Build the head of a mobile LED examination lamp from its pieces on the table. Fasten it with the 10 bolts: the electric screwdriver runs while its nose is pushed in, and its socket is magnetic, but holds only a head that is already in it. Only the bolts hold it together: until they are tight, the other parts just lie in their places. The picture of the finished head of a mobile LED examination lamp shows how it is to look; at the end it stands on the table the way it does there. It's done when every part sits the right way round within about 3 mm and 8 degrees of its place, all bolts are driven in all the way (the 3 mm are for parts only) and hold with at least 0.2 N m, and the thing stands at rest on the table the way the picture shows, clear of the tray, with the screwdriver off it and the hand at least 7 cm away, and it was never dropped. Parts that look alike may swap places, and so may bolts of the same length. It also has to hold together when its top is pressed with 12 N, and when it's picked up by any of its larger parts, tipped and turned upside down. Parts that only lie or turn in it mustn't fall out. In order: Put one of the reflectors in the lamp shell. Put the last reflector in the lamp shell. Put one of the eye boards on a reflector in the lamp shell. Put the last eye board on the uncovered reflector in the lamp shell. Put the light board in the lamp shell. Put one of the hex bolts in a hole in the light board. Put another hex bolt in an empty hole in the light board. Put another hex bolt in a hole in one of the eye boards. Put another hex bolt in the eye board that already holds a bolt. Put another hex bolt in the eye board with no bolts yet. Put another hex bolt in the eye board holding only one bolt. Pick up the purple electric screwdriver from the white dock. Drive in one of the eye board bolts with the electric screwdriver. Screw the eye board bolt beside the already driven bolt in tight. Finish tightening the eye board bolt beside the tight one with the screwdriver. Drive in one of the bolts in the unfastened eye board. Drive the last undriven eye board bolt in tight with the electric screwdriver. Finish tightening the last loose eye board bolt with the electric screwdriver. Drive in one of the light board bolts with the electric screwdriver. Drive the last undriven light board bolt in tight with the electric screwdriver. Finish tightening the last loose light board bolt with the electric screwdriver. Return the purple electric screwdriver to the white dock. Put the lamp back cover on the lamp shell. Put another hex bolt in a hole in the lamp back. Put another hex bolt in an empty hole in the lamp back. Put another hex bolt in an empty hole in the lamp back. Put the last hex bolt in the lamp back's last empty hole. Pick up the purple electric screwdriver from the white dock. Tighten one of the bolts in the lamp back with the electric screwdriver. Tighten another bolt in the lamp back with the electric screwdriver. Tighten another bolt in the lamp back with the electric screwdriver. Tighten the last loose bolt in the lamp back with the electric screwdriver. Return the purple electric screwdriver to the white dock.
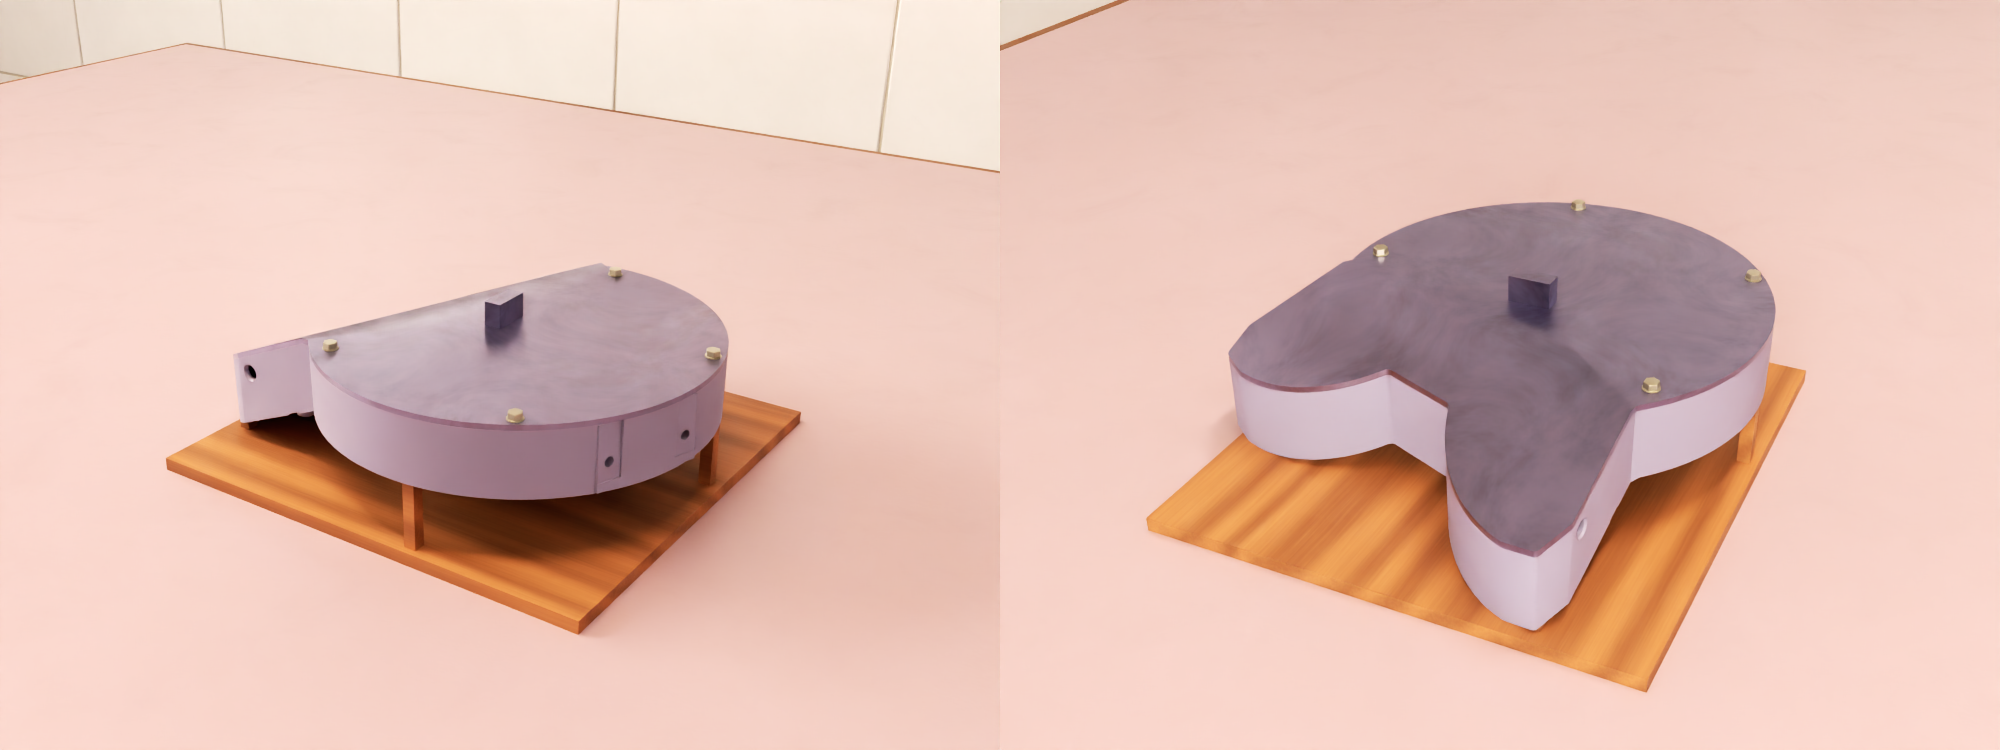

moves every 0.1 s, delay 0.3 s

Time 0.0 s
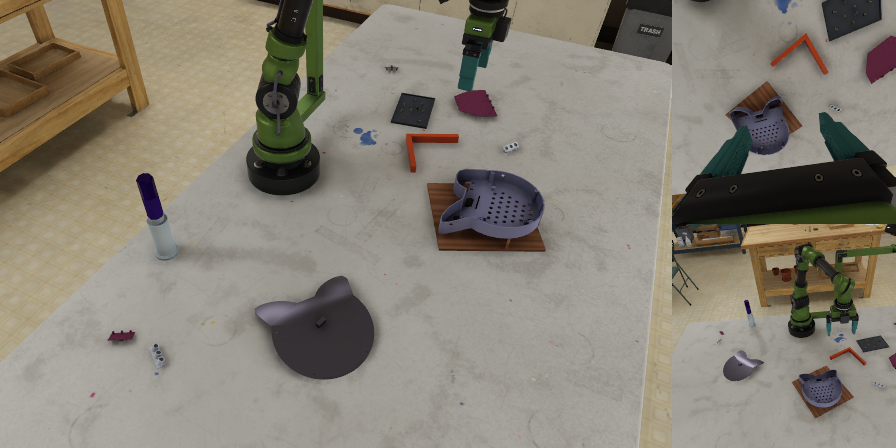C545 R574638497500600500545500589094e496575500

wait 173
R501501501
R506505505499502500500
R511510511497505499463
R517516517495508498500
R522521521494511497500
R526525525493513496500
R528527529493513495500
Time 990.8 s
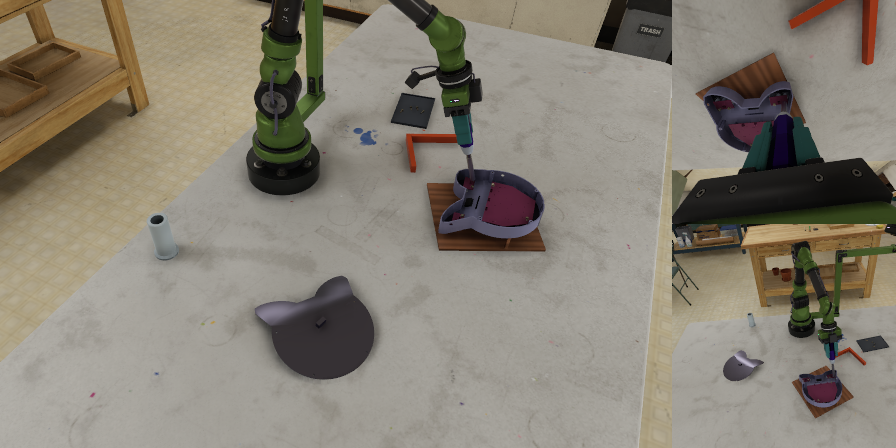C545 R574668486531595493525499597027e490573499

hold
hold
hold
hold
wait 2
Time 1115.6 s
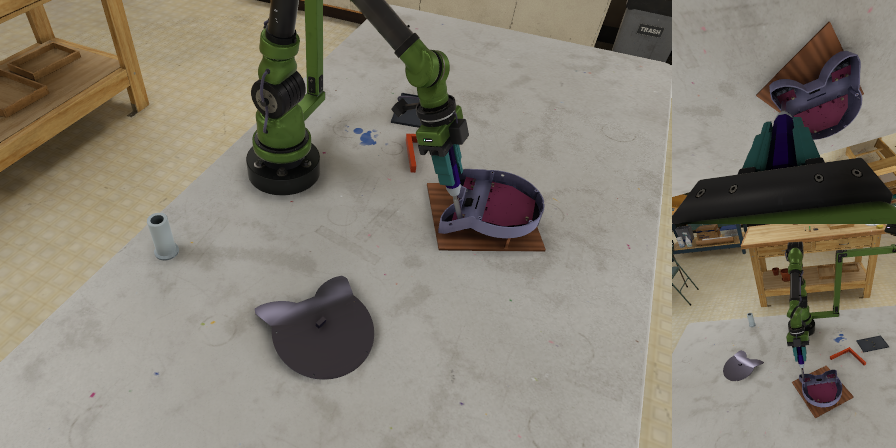C545 R561667453532594489554491584027e486573494

hold
hold
hold
hold
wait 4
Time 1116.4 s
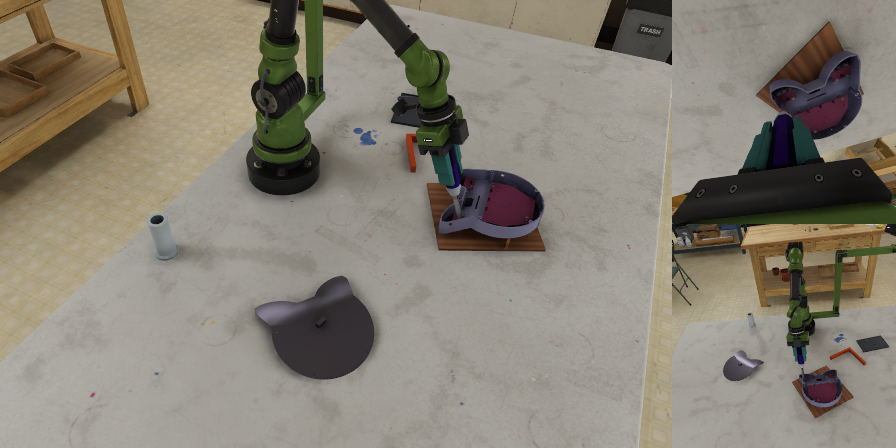C545 R561667453532594489554491584027e486573494

hold
hold
hold
hold
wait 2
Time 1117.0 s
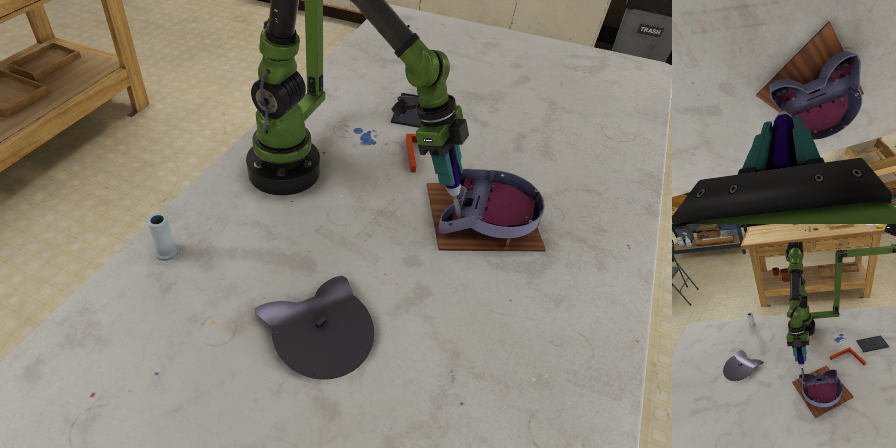C545 R561667453532594489554491584027e486573494

hold
hold
hold
hold
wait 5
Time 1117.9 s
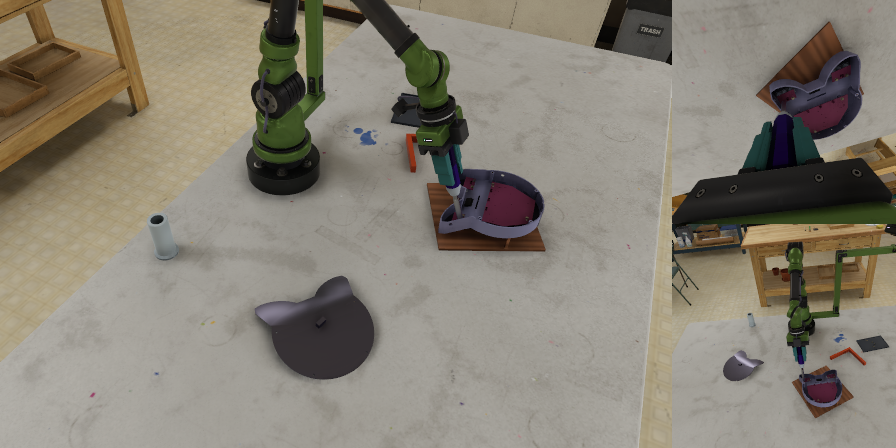C545 R561667453532594489554491584027e486573494

hold
hold
hold
hold
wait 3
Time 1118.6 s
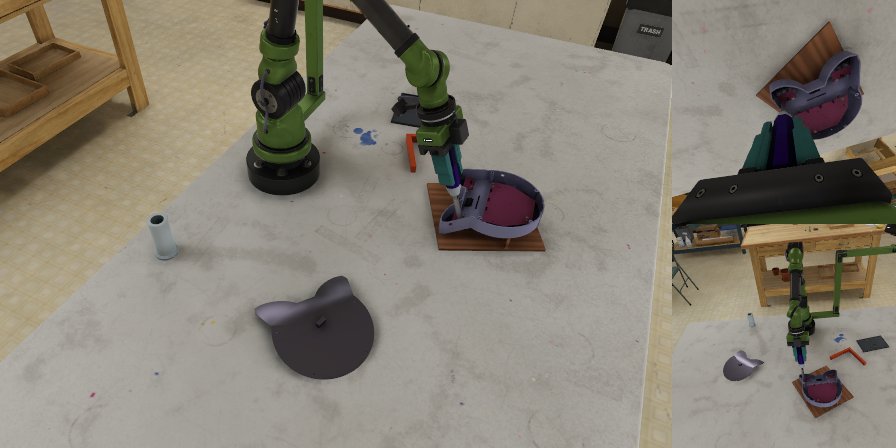C545 R561667453532594489554491584027e486573494

hold
hold
hold
hold
hold
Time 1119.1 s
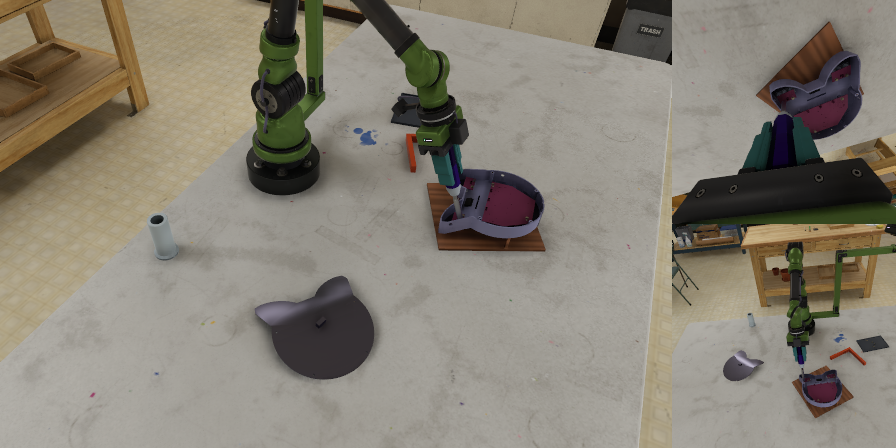C545 R561667453532594489554491584027e486573494

hold
hold
hold
hold
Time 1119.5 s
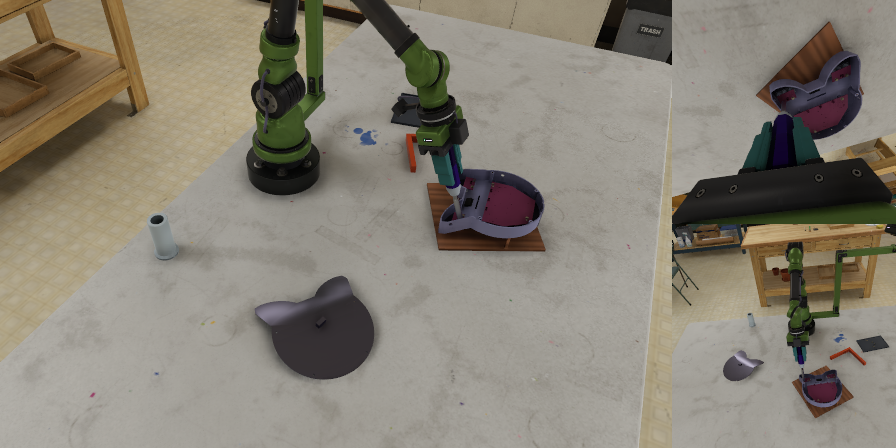C545 R561667453532594489554491584027e486573494

hold
hold
hold
hold
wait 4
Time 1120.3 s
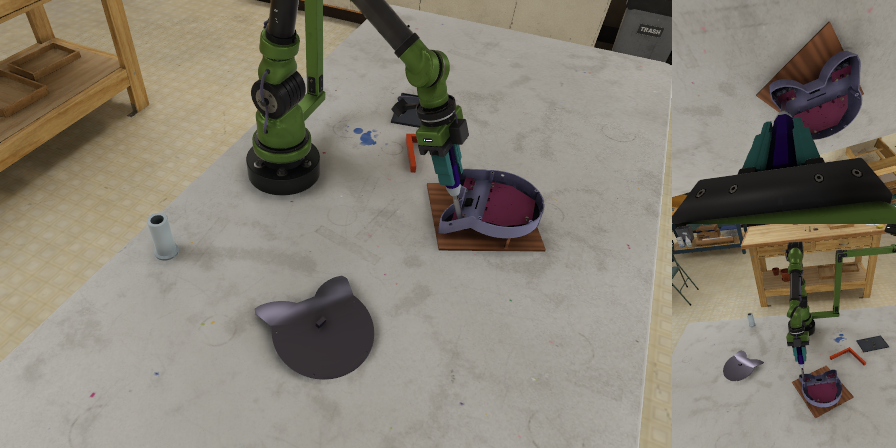C545 R561667453532594489554491584027e486573494

hold
hold
hold
hold
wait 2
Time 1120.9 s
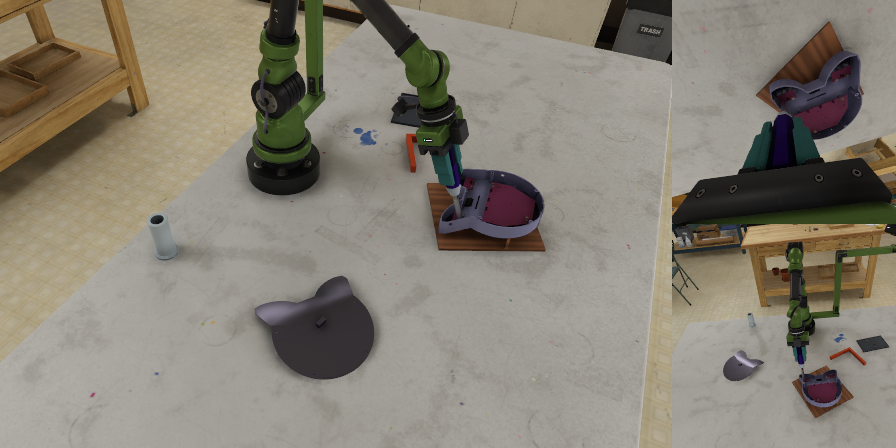C545 R561667453532594489554491584027e486573494

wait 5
R498502501
R497501501
R497500501
R497500501
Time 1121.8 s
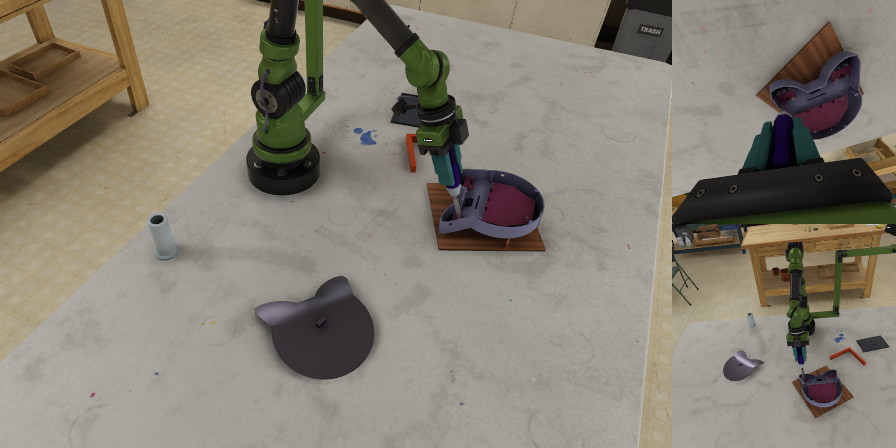C545 R561667453532594489554491584027e486573494

R499498500
R500497500
R500495500
R500494500
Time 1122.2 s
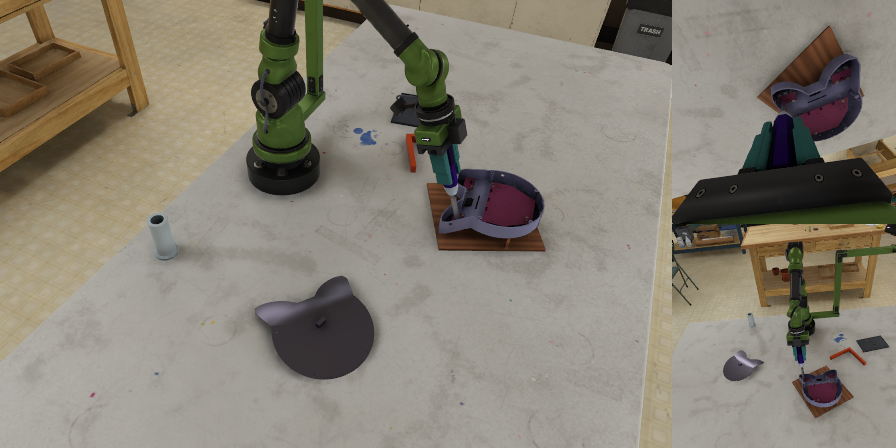C545 R560667453530595490554492584027e486573494

R500492500
R501492499
R502493499
R502494499
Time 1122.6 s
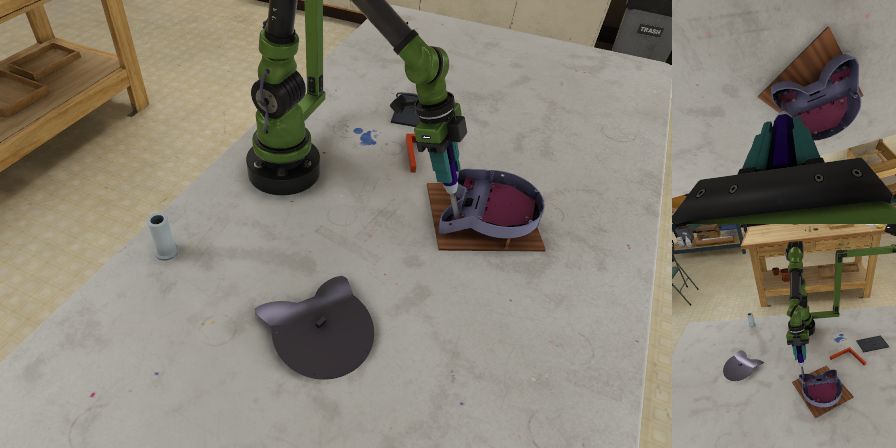C545 R560666453530595490554492583027e485573495

R501494500
hold
hold
hold
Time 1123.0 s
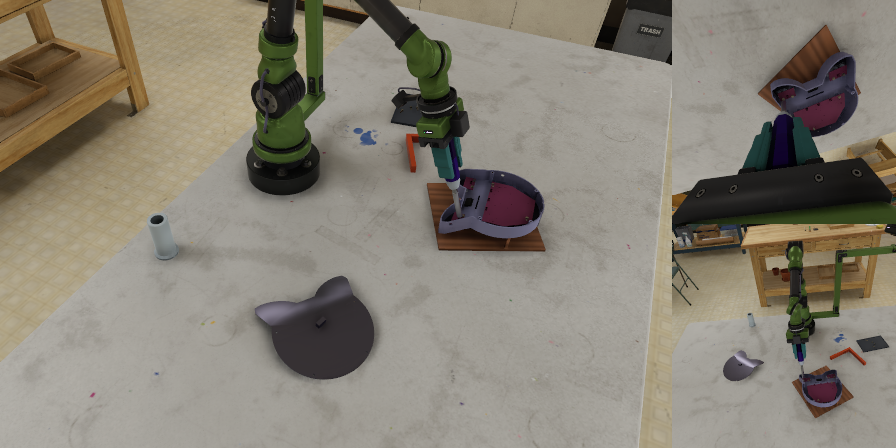C545 R560663453530595490554492584027e485573495

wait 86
R500500499
R499505499
R498509498501500499500
R499509498
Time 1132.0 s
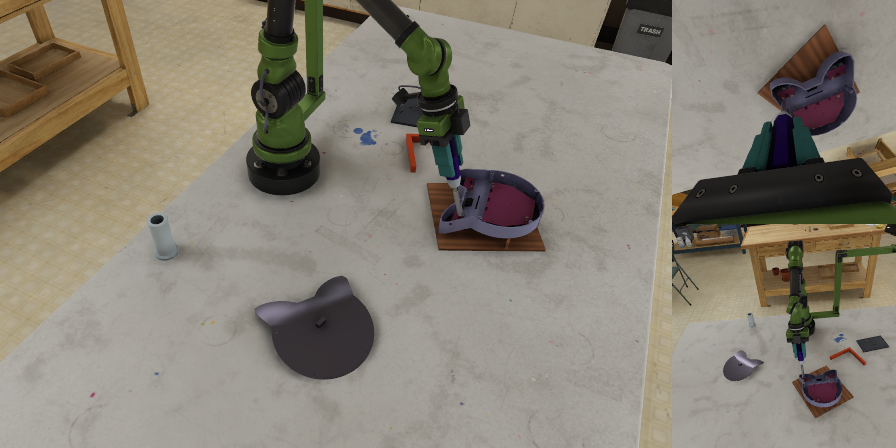C545 R560662453530595490554492584027e484573496

R501506499
hold
hold
hold
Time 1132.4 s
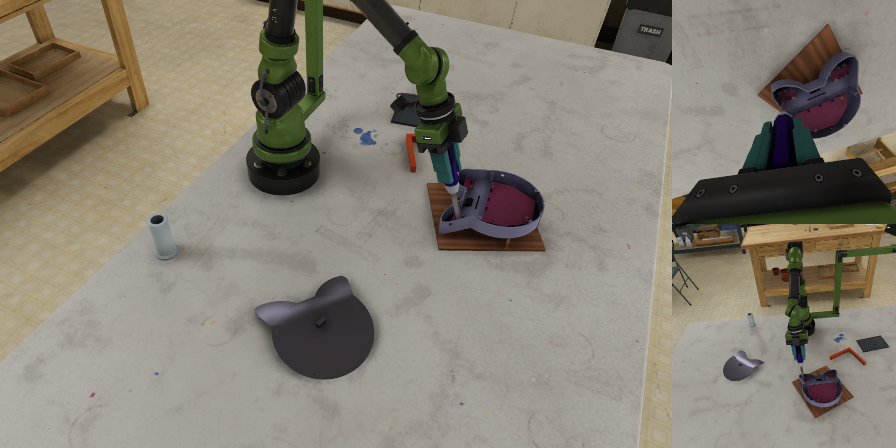C545 R560666452531595491554490583027e486573494

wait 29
R500500500501500500500
R500500500502500500500
R500499499
hold
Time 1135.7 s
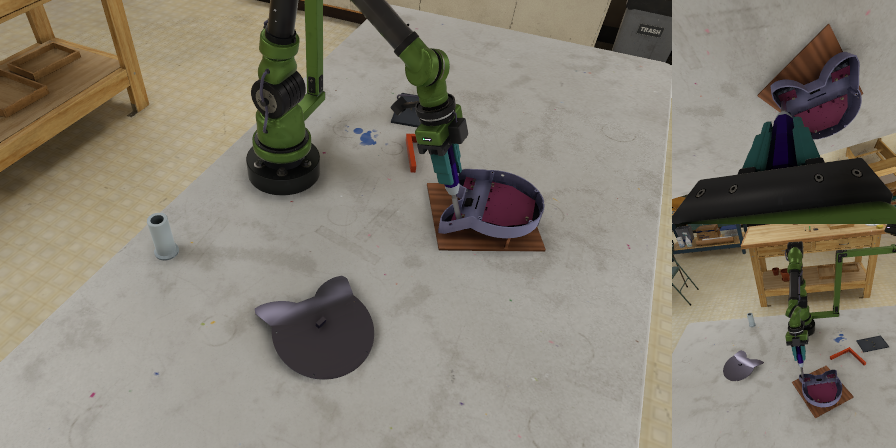C545 R560666452531595491554490583027e486573494

hold
hold
hold
hold
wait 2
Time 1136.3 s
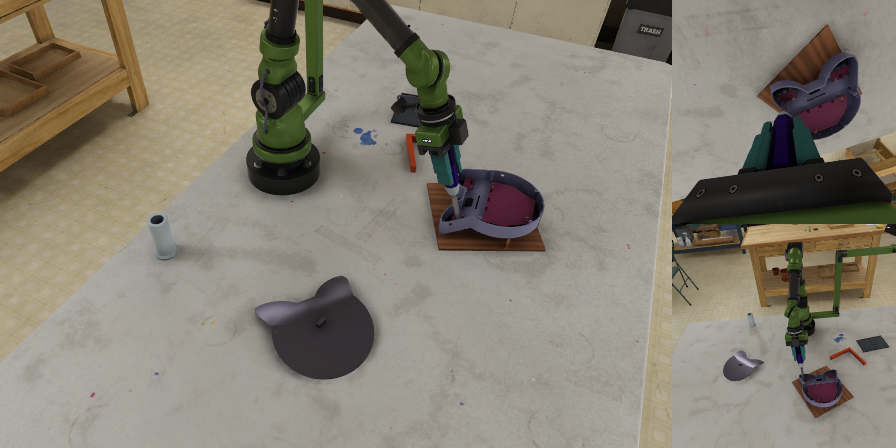C545 R560666452531595492554489583027e486573494

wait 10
R501501501499500500500
R502502501
R502503501
R501502500
hold
hold
hold
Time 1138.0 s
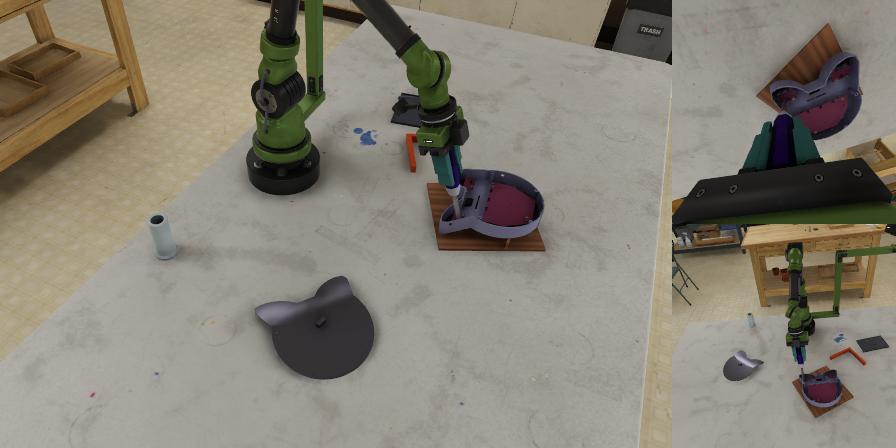C545 R561667452531595491554490583027e487573494

hold
hold
hold
hold
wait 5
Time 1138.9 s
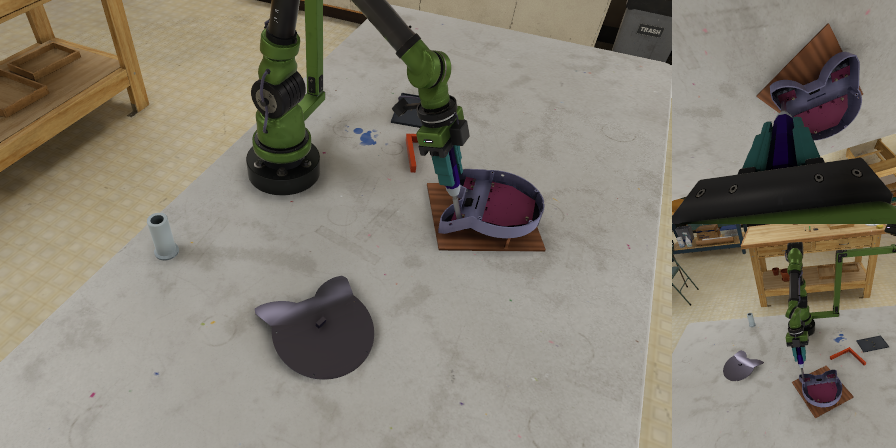C545 R561667452531595491554490583027e487573494

hold
hold
hold
hold
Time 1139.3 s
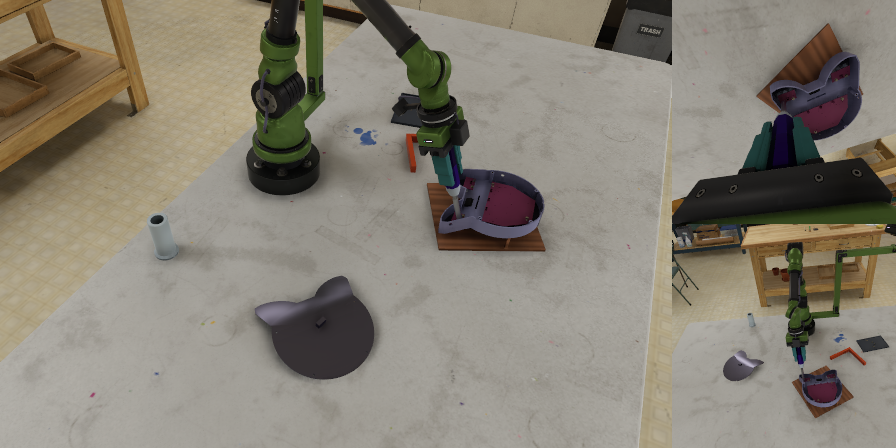C545 R561667452531595491554490583027e487573494

hold
hold
hold
hold
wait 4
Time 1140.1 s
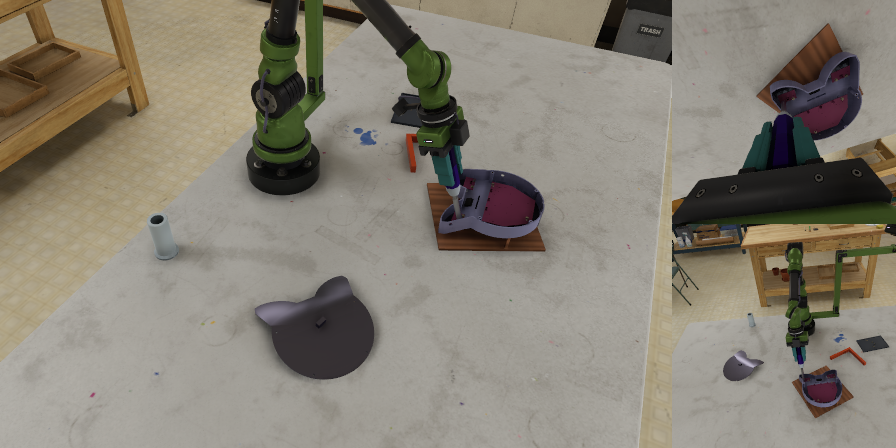C545 R561667452531595491554490583027e487573494

hold
hold
hold
hold
hold
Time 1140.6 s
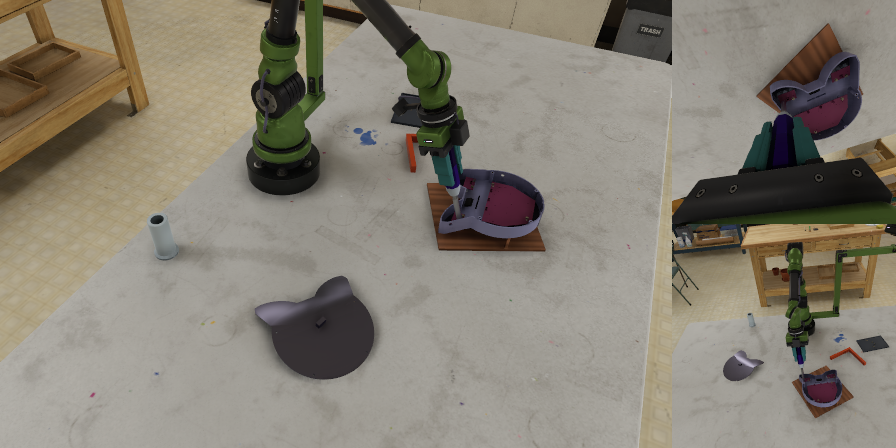C545 R561667452531595491554490583027e487573494

hold
hold
hold
hold
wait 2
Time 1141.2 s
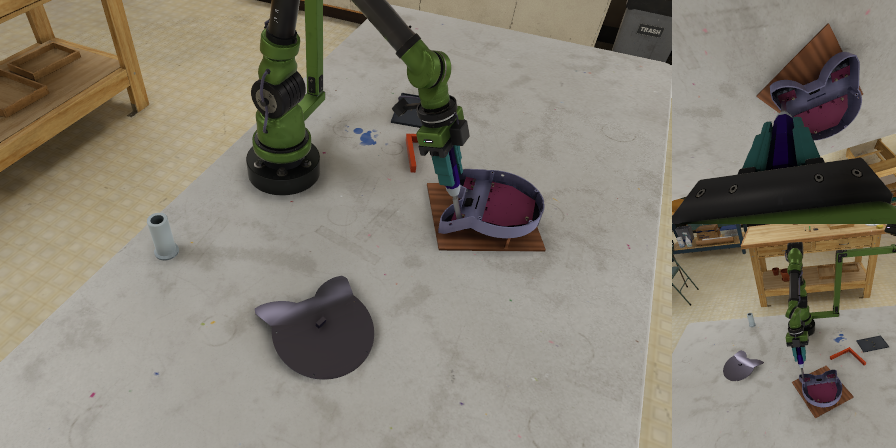C545 R561667452531595491554490583027e487573494

hold
hold
hold
hold
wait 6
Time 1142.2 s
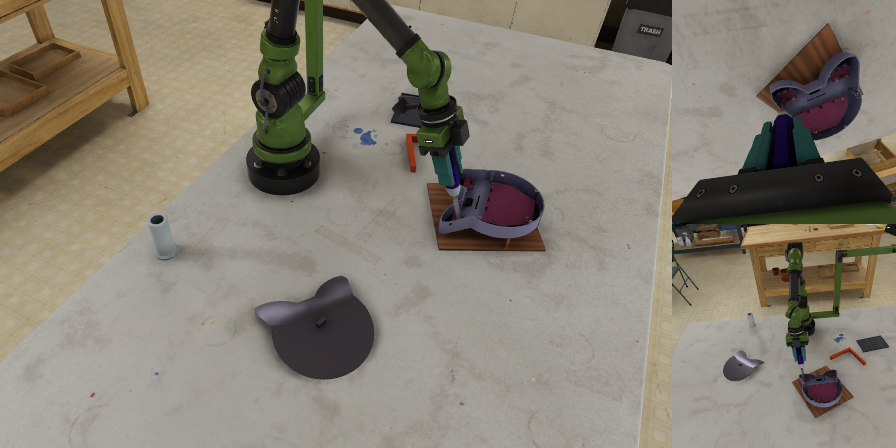C545 R561667452531595491554490583027e487573494

hold
hold
hold
hold
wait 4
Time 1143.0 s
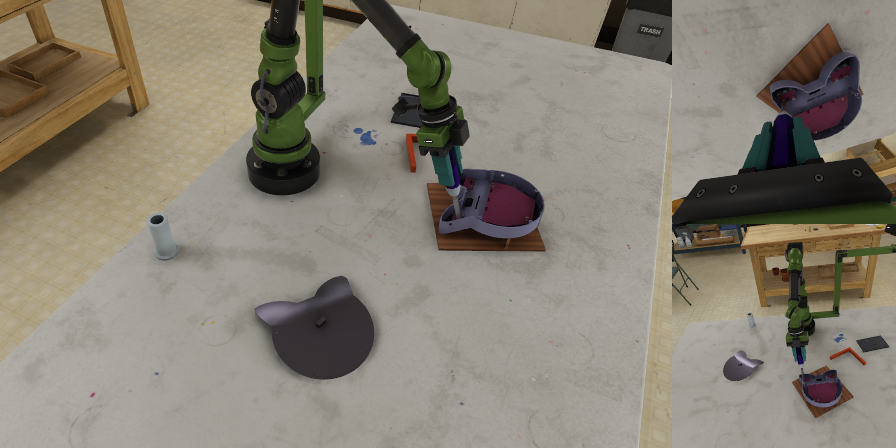C545 R561667452531595491554490583027e487573494

hold
hold
hold
hold
hold
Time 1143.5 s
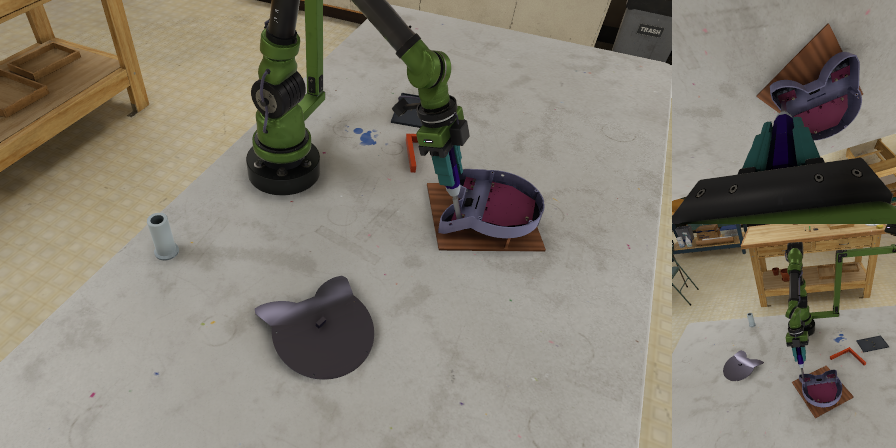C545 R561667452531595491554490583027e487573494

hold
hold
hold
hold
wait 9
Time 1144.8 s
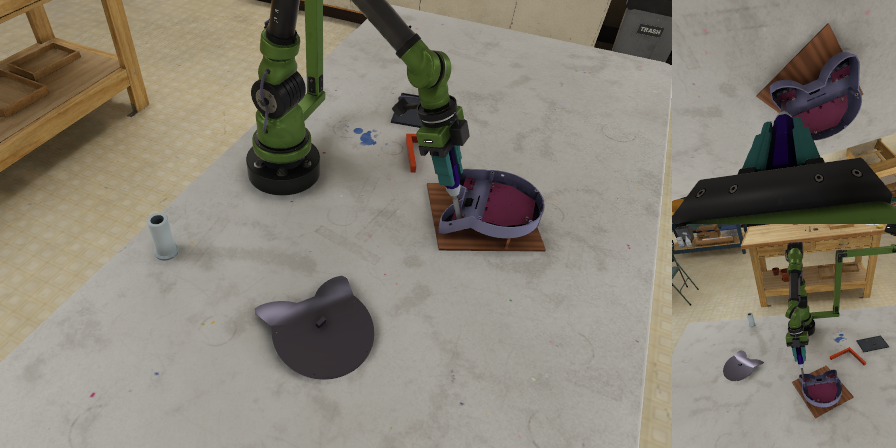C545 R561667452531595491554490583027e487573494

hold
hold
hold
hold
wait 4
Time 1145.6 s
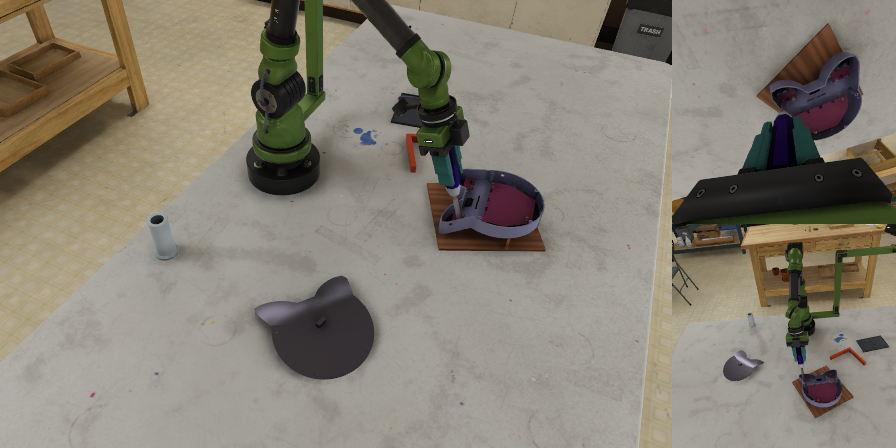C545 R561667452531595491554490583027e487573494

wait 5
R499502501
hold
R499501501500500500500
R498501501
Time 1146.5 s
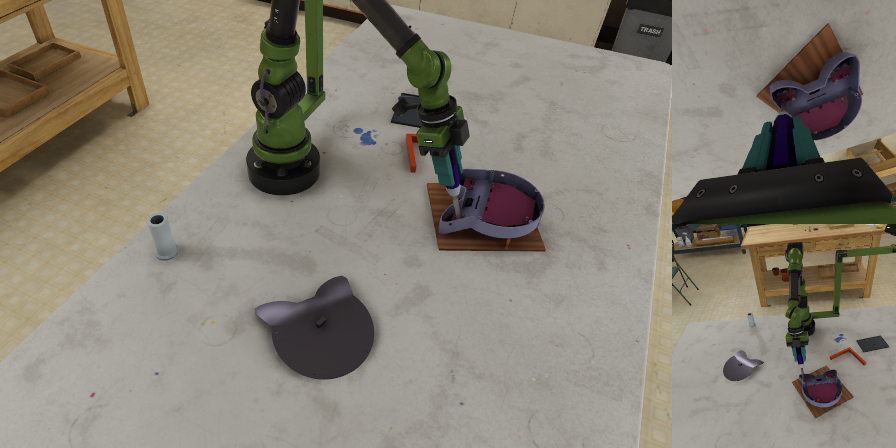C545 R561667452531595491554490583027e487573494

hold
R499501500
hold
R499500500
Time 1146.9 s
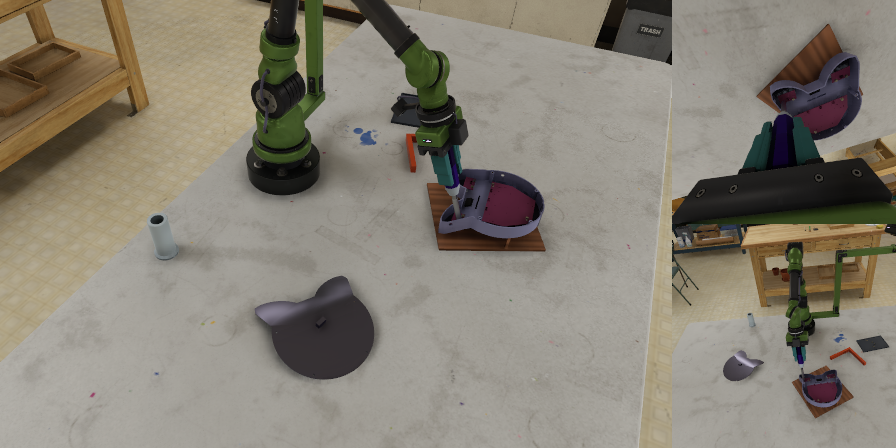C545 R560667452531595491554490584027e486573494

hold
hold
hold
hold
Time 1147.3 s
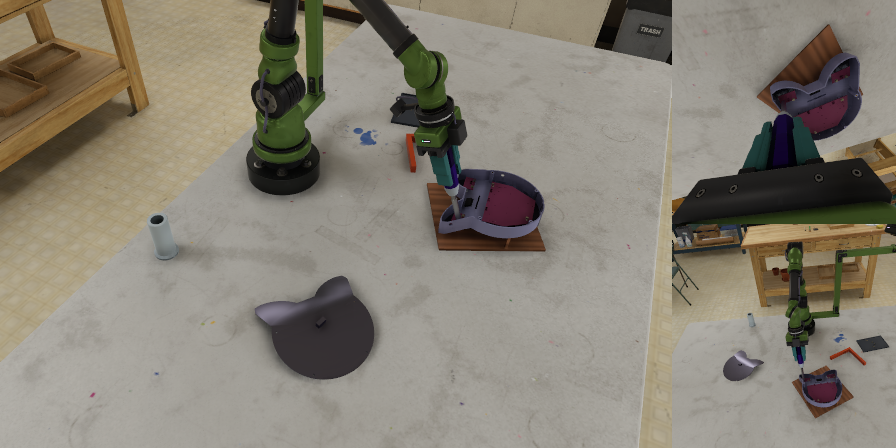C545 R560667452532594491554490583027e486573494

hold
hold
hold
hold
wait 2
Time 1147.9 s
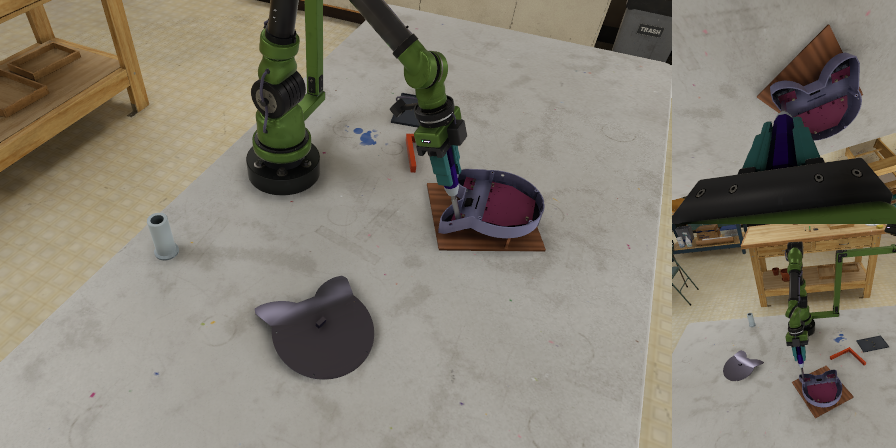C545 R560667452532594491554490583027e486573494

hold
hold
hold
hold
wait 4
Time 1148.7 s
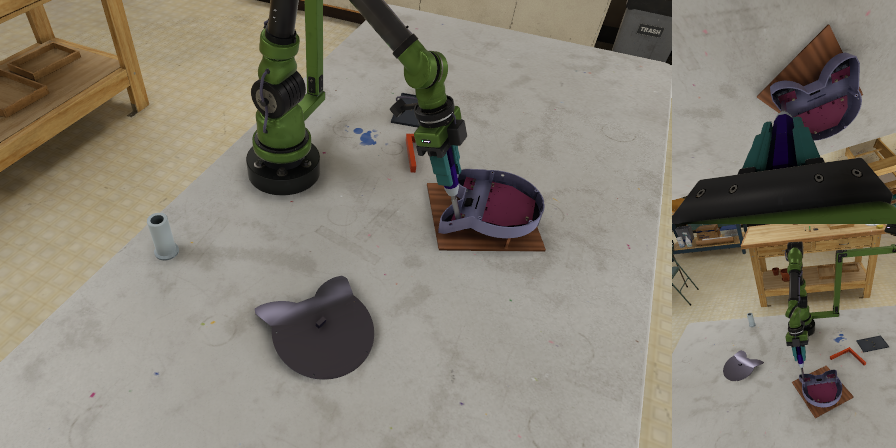C545 R560667452532594491554490583027e486573494

hold
hold
hold
hold
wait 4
